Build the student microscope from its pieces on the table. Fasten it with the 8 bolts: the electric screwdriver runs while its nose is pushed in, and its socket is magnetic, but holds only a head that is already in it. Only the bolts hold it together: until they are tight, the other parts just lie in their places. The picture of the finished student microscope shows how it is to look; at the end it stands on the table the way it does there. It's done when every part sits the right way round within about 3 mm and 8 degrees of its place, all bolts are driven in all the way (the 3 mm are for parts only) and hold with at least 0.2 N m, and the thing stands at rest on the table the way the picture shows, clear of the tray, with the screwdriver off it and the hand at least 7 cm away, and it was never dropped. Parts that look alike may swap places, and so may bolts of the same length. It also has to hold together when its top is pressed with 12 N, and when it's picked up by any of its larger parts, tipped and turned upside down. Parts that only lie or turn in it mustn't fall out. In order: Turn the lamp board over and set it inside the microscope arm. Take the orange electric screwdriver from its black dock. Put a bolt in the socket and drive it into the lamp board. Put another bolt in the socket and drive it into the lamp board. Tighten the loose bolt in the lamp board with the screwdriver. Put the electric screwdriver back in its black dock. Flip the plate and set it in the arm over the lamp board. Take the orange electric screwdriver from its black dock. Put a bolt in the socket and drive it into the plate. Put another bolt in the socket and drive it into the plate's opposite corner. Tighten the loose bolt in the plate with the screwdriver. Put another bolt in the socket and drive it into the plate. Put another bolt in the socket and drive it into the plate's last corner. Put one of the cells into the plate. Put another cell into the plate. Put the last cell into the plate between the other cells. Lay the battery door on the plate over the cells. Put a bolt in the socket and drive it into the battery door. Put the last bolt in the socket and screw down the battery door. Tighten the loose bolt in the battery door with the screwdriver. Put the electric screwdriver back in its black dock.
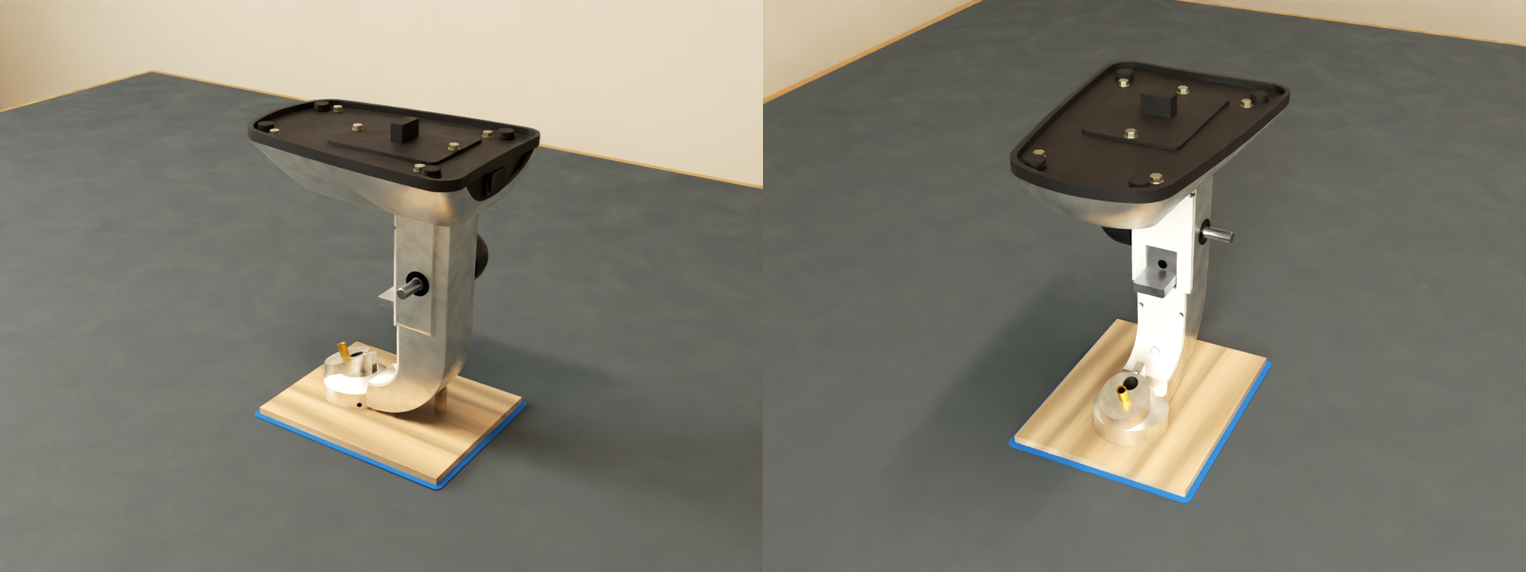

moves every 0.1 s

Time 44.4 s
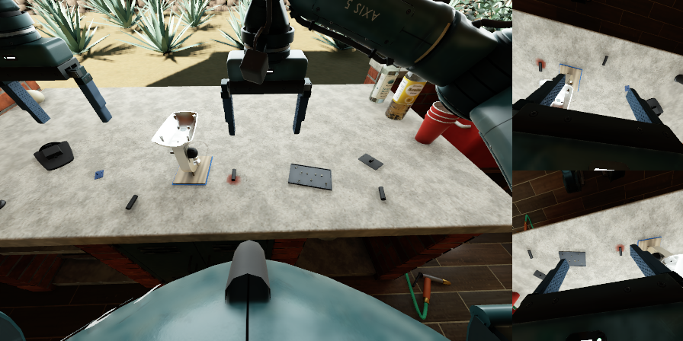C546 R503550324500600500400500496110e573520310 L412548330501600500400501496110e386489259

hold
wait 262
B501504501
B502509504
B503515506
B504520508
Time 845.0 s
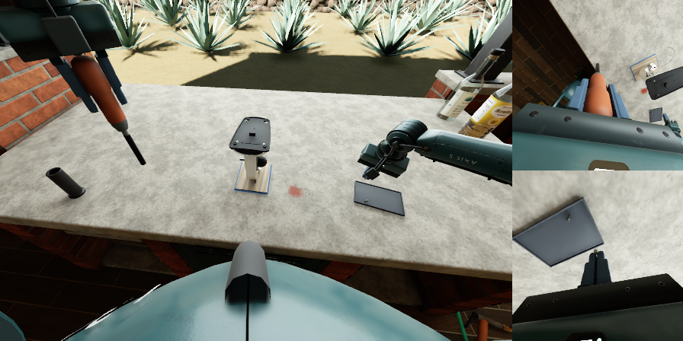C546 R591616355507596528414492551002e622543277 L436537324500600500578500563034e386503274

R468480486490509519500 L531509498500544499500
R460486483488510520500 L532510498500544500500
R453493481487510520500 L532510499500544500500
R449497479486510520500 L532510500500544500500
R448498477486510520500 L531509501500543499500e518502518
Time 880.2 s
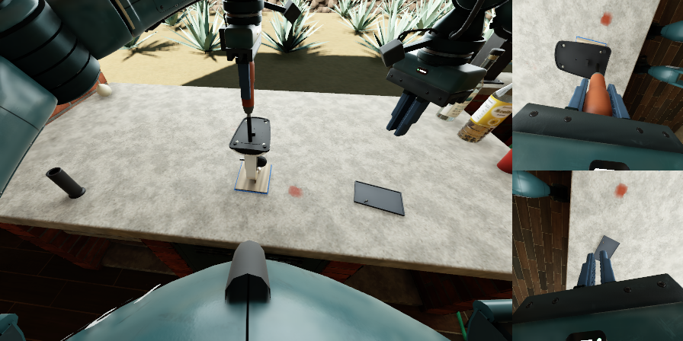C546 R569553329500600500467500594010e620522280 L494546356502600501486501401034e441512305

L500503500
hold
hold
L500504501
hold
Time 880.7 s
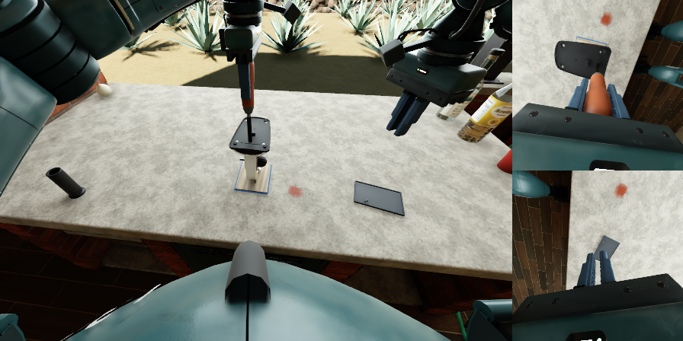C546 R569553329500600500467500594010e620522280 L494546355502600501486501401034e441512305

hold
L500503500
hold
hold
hold
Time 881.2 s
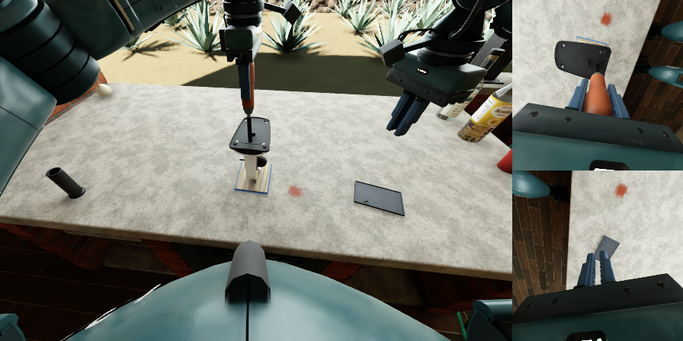C546 R569553329500600500467500594010e620522280 L494546355502600501486501401034e441512305

hold
hold
hold
hold
hold
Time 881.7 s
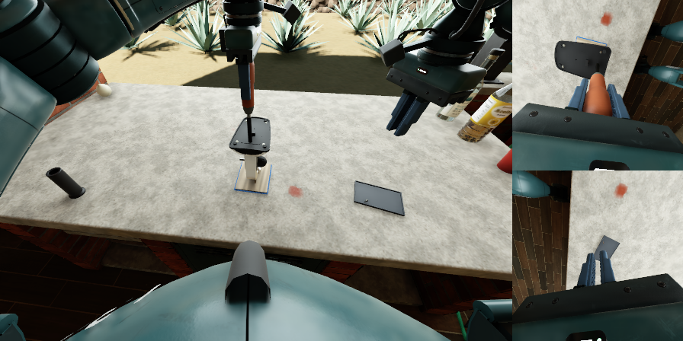C546 R569553329500600500467500594010e620522280 L494546355502600501486501401034e441512305

hold
L500500501
L500496501
L500487500
L499477500
L499474499
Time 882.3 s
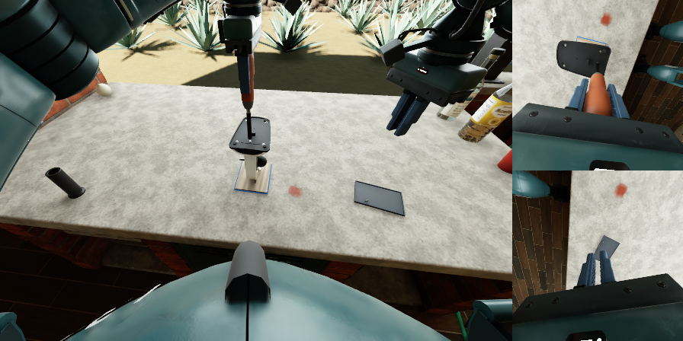C547 R569553329500600500467500594010e620522280 L494543355502600500486501401034e442509304

L500481500
L500490501
L500496500
hold
hold
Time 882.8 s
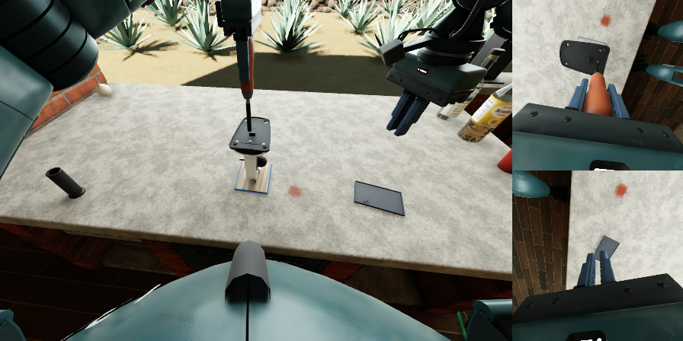C546 R569553329500600500467500594010e620522280 L494537355502600501486501401034e444507304

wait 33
R500502500500502500500
R501504500499505501500
R503510501498510501500
R505516501497517501500
R507523502496525502500
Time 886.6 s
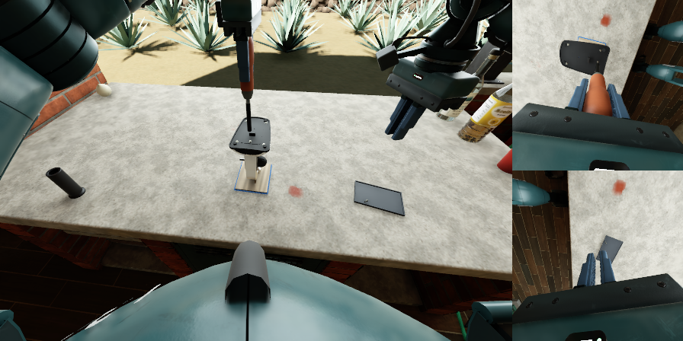C546 R570557329499600497481502598010e620524280 L494537355502600501486501401034e444507304

R509528504495532502500
R510533504494537502500
R510536504493539501500
R511537504492541500500
R511537503491541499500
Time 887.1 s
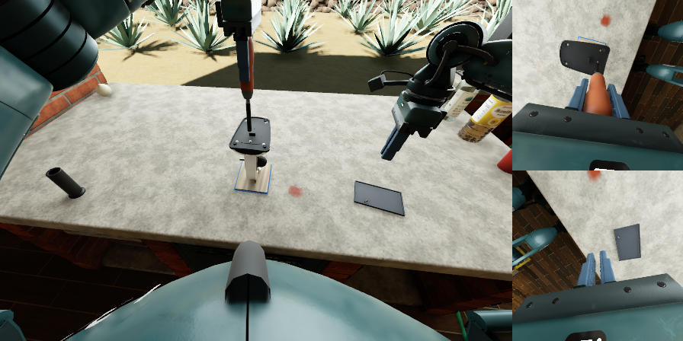C546 R575574332492599489544514589010e622530278 L494537355502600501486501401034e444507304

R511537503490541499500e501508499
R511536504489541498500
R511535504489540497500
R510536504488540496500
R509537504488540495500
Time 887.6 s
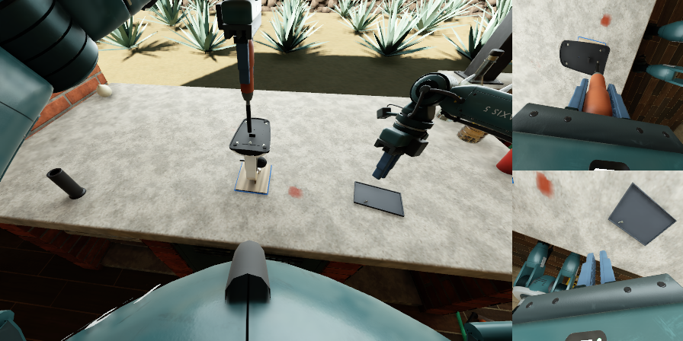C546 R580594334484596478592523532010e622536279 L494538355502600501486501401034e444507304

R509537505487539494500
R509537505487538493500
R509537505487537493500
R508536504488533493500
R507533503489527494500e490510511
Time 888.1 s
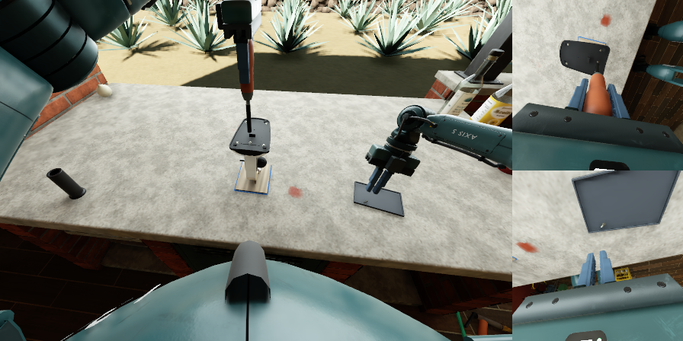C546 R585613337477592468592510463010e617544284 L494538355502600501486501401034e444507304

R505528502492520495500
R505522502495514496500
R503516501497508498500
R501511500
R500506500
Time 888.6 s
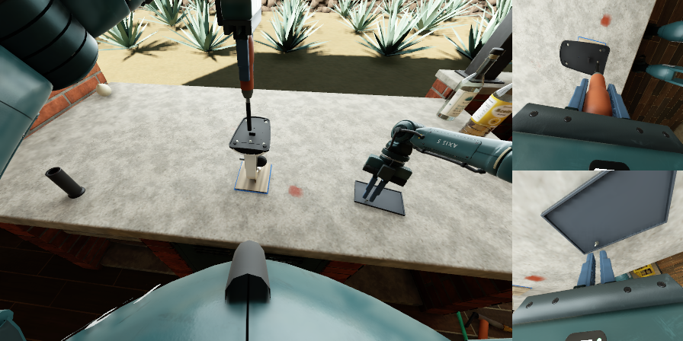C546 R587623337474590465582501443010e614546287 L494536355502600501486501401034e444506303

hold
hold
hold
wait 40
R500501500500501500500
R499503500500504500500
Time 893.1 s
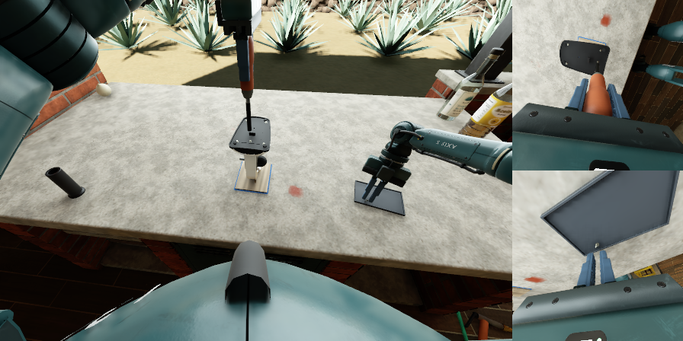C546 R587624338474590465582501442010e613547287 L494536355502600501486501401034e444507303

R499505500500507500500
R500506500500508500500
R501505500500507500500
R500504500
R500504500
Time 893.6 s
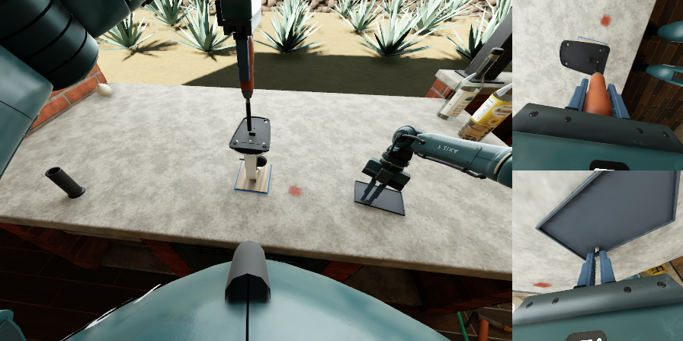C546 R587626338471590468575501434010e614548286 L494536355502600501486501401034e444507303

R500504500
R500504500
R500500500
hold
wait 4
R500500500500500500490
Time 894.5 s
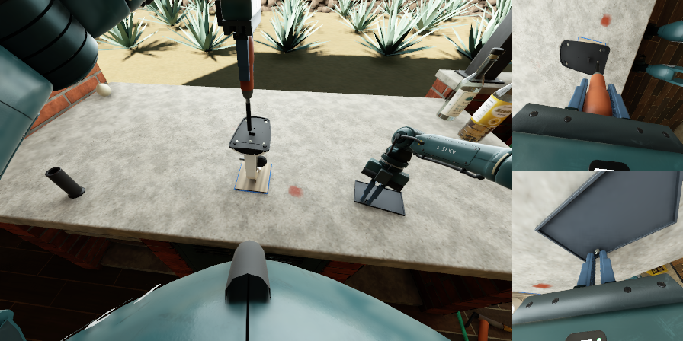C546 R587627338471590468575501434010e614548286 L494536355502600501486501401034e444507303

R500500499
hold
hold
R500500500
hold
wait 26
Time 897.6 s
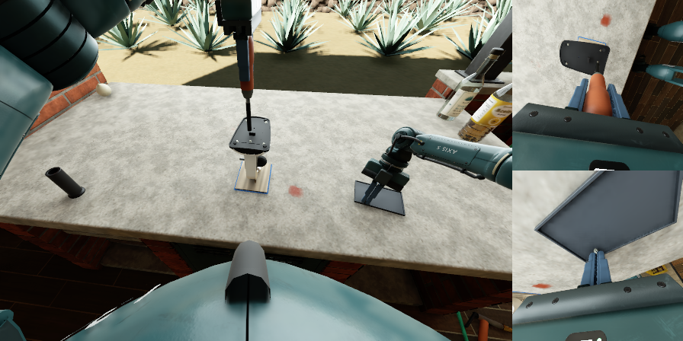C546 R587627338471590468575501434002e614548286 L494536355502600501486501401034e444507303

R500499500 L501499498500502500500
R500498500 L503498495500505500500
R500494500 L507498489500510500500e497494498
R499488500501498501500 L512498481500517500500
R497482500503493504500 L517498473500524500500e495488495
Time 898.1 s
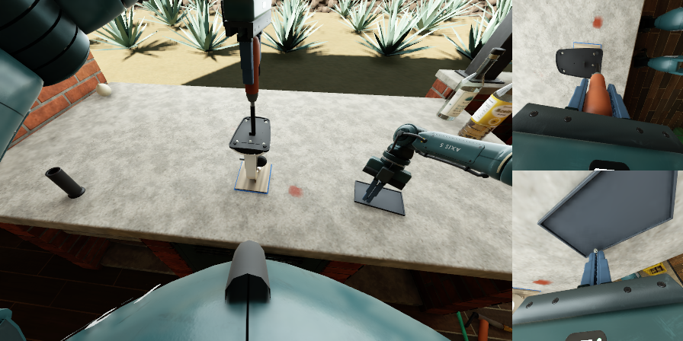C546 R587624338471590468577502436002e615547286 L498536350502600500467501406034e443505303

R494478499505487508500 L523500466500531500500
R488477498507481512500 L526505463500535501500
R480480497511474515500 L524513465499538500500
R471486496514469518500 L520523469499539500500
R463492494517465521500 L517533474499539500500
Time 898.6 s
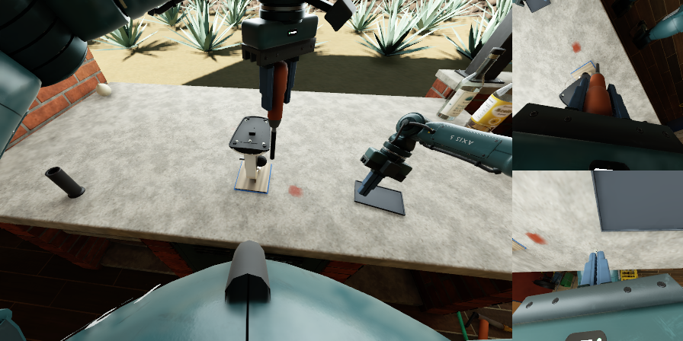C546 R577614336461587470592533477002e618545283 L510543333501600500416501445034e442505303

R459497492518464522500 L516538479499536500500
R457499491520464522500 L513539482499532500500e500519506
R455499492521465522500 L508536484500526499500
R455499493523466521500 L505530489500518499500
R455500493524467521500 L504522495499511500500
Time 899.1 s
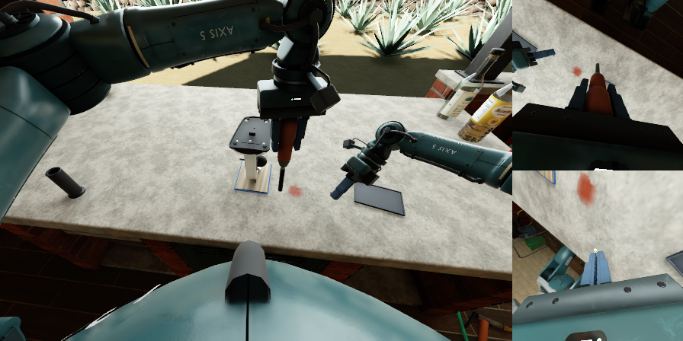C546 R554613332447580472565559548002e617550283 L515562325501600498401501489034e442515306

R456499492525467521500 L503513497500506500500
R455498492526467521500 L501506499500502500500
R454496492527468521500e492511505
R454496493528469521500 L500500500
R457495493528471520500
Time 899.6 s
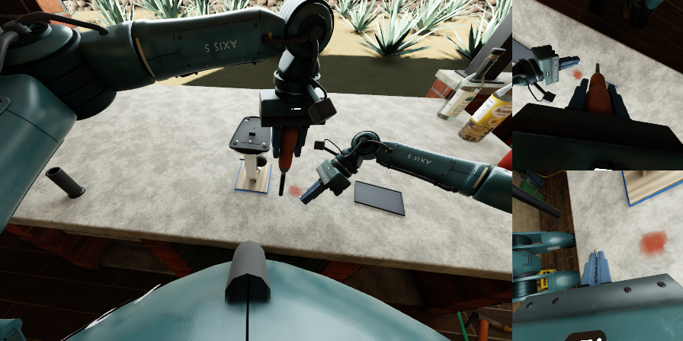C546 R530612327434570473502537593002e613556285 L515565324501600498400501492034e442518307

R461495493527475518500
R468495494523479515500
R476496496518484511500
R484498497512490508500
R491499498507494505500
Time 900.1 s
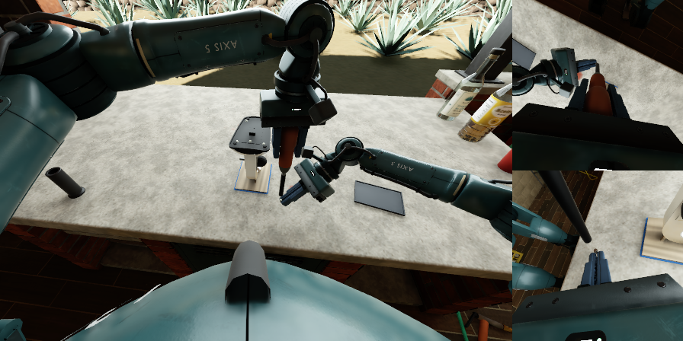C546 R517610324427564474469502595002e609562286 L515565324501600498400501492034e442518307

hold
hold
R500500500500500500500
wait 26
L500500501
L500503501
L500505501
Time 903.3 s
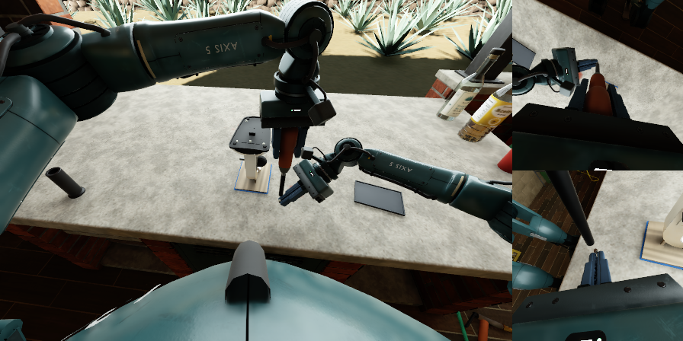C546 R517610324427563474467501594002e609563286 L515566325501600498400501492034e442518307

L500506500
L500505500
L500505500
L500505501
L500506501
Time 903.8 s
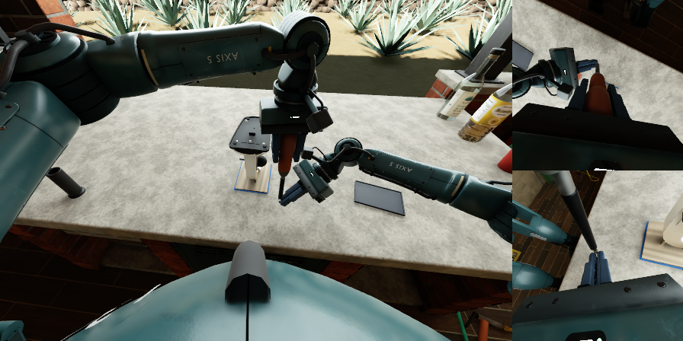C546 R517610324427563474467501594002e609563286 L515569325501600498400501492034e442520307

L500505501
R500499500 L500503500
L500501500
L500501500
L501501500
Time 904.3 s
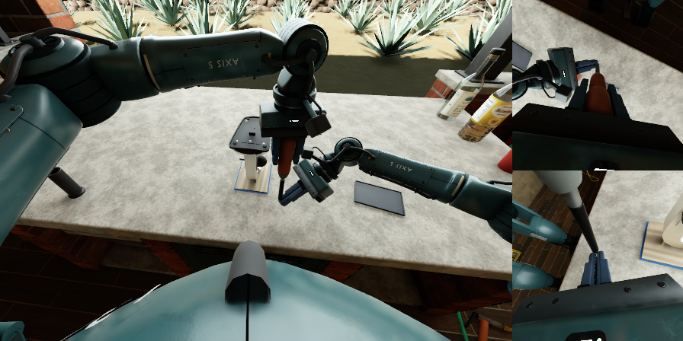C546 R517610324427563474467501594002e609563286 L515571325501600498400501492034e442521307

L501501500
L500501500
L500501500
L500501500
L500501500
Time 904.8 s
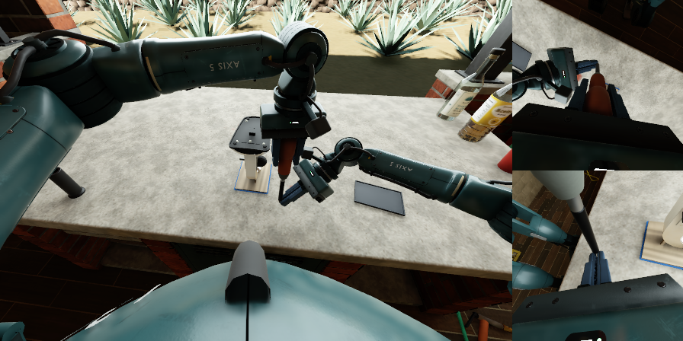C546 R517610324427563474467501594002e609563286 L516571325501600498400501492034e442521307

L500499500
R500499500
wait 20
L499500499500497500500
L499500499500492500500
L499500499500488500500
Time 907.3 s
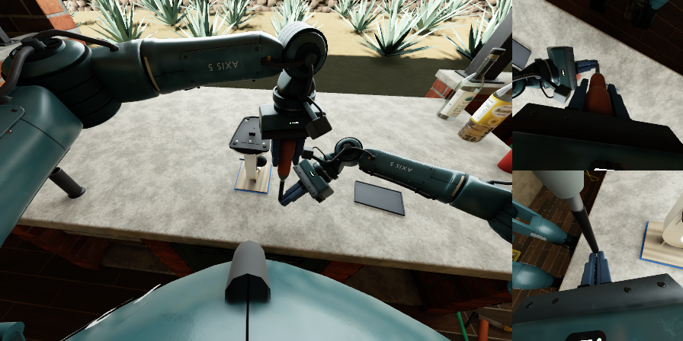C546 R517610324427563474467501594002e609563286 L515571325501600498401501487034e442521307

L499500499500486500500
L500500499500486500500
L500500500500487500500
L500500500500487500500
L500500500500487500500
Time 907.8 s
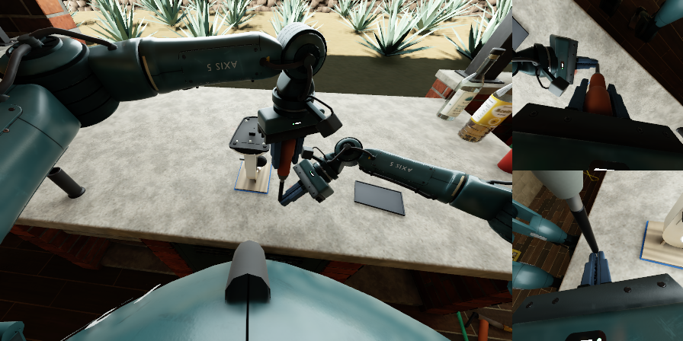C546 R517610324427563474467501594002e609563286 L515572325502600498407501464034e442521307

L500500500500486500500
L500499500500487500500
L500499499500487500500
L500499499500487500500
L500500499500486500500
